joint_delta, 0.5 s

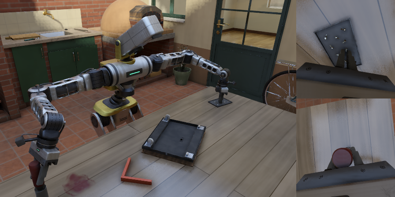R joints 104 87 -100 79 -115 87 -105, 378 -668 145, 6 -44 -90, -99 -12 0, 35. L joints 67 88 -82 77 -87 75 34, 345 594 16, 0 -1 -100, 71 -70 0, 8. Torso joints 314. Base. Camera 1088 -810 748, -66 62 -43, 68 73 1

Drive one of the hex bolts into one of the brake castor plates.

R500500500500500500500490 L497500500501500497500501 B500500500
